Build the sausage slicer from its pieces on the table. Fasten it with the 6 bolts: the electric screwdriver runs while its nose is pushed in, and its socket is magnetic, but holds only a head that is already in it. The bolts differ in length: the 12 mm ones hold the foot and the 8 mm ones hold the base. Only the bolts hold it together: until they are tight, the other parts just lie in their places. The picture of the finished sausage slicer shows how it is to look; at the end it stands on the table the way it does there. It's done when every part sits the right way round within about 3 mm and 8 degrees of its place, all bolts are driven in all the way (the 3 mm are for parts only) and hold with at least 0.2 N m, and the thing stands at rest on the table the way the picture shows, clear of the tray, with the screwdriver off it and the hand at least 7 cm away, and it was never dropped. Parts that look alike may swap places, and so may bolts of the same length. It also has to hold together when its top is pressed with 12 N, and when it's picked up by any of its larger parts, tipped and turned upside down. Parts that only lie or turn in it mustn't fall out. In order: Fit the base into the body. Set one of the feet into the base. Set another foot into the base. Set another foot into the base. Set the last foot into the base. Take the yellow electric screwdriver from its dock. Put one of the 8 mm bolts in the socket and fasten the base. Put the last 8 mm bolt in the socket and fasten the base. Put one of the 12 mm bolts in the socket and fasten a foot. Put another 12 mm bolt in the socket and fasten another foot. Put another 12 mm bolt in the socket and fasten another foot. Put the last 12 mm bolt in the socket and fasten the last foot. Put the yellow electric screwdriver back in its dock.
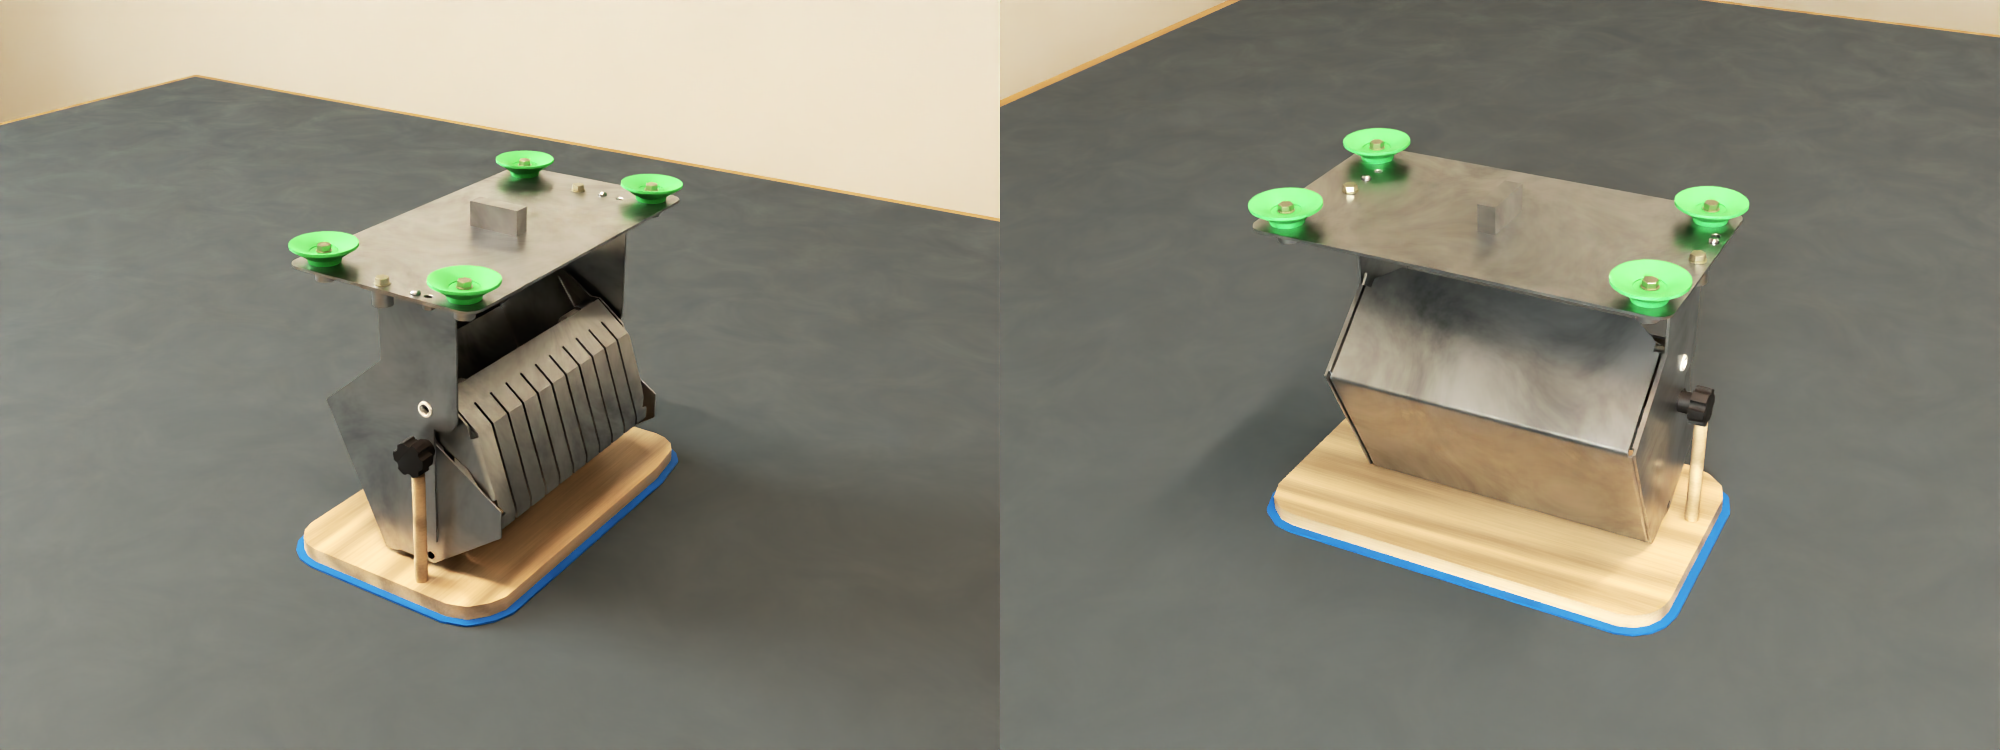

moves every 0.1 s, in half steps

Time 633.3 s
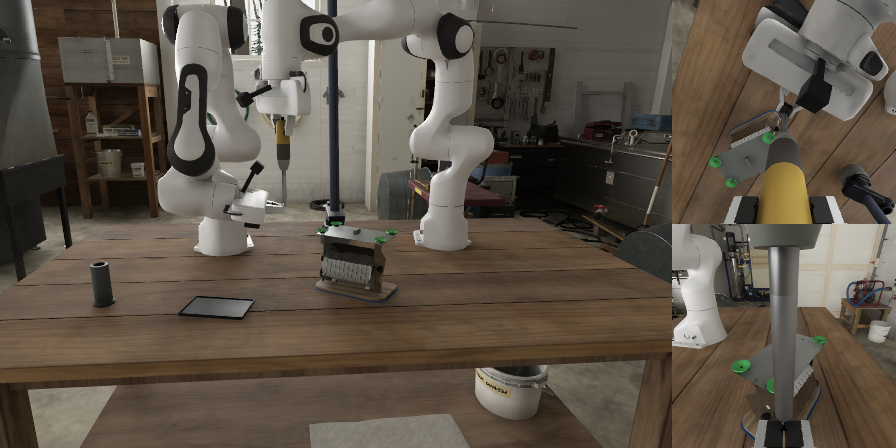C515 R471566522599514509509500400001e414456579 L470521522500600500444500583032e570460590

L500500498502446500500
L500502500500446500500
hold
L500502500500510500500
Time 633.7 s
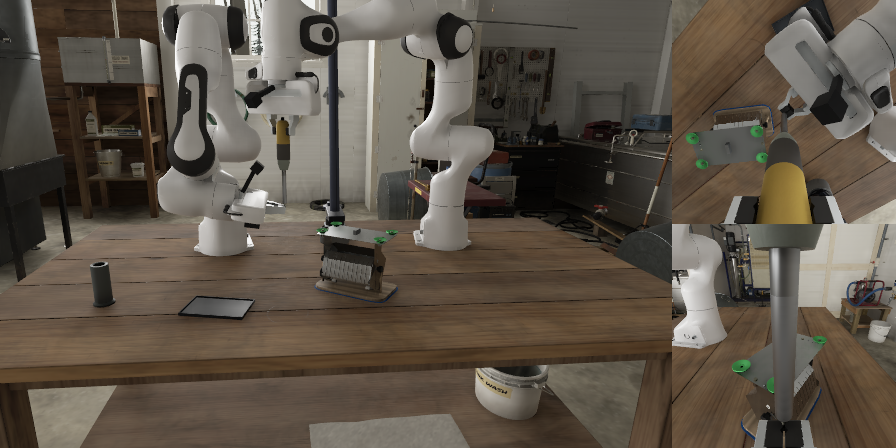C515 R471566522599514509509500400001e414456579 L470521522500600500420500560032e569460590

L500500500500538500500
L500500500500546500500
L500500500500546500500
L500502500500546500500
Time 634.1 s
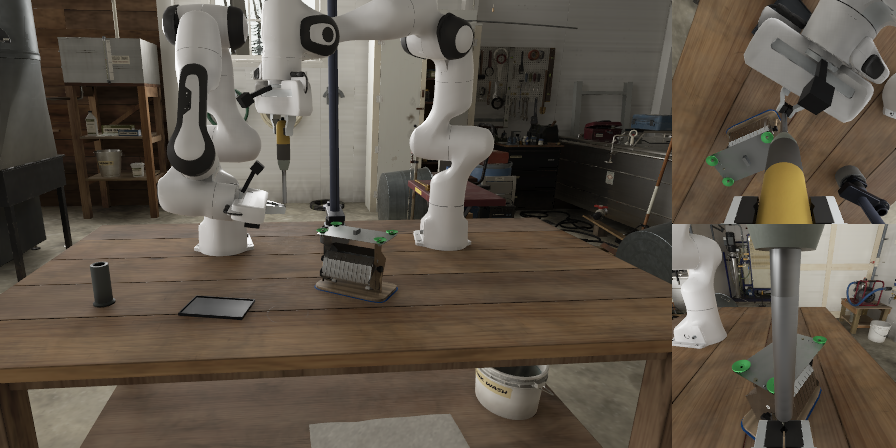C515 R471566522599514509509500400001e414455579 L470521521500600500445499583032e569460590

L498500502500534498500
L500500502500516500500
L500500500500504500500
L500500500
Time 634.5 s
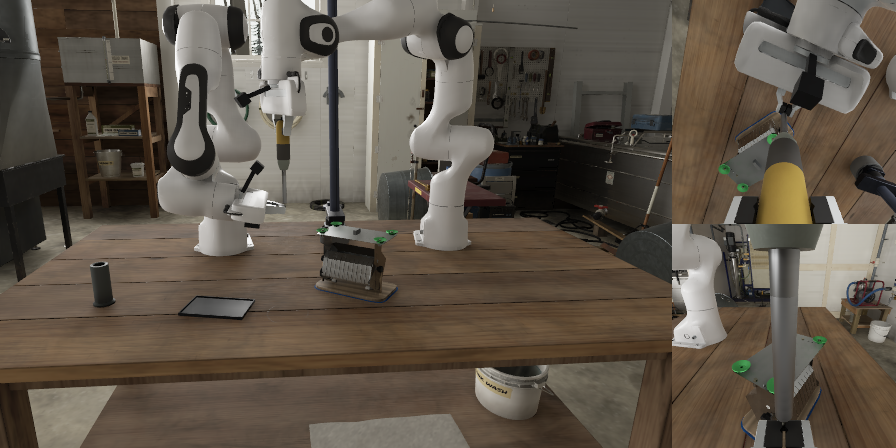C515 R471566522599514509509500400002e414455579 L470521522500600500455500589032e570460590

hold
hold
L500498500
L500488500500498500500
L500478500500494500500
